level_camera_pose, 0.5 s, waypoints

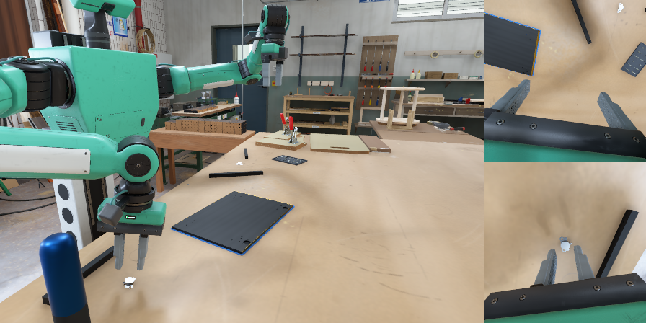R -215 339 482, -15 99 -2, -98 -16 -13, 28. L 106 12 1042, 0 100 0, 44 0 90, 110. Base. Camera 391, 0 28 96, 100 0 0
R446585370485599498402484487028 L527503510500600500544500590110 B500500500

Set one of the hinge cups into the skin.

R445594371485599498402484487035 L526503510
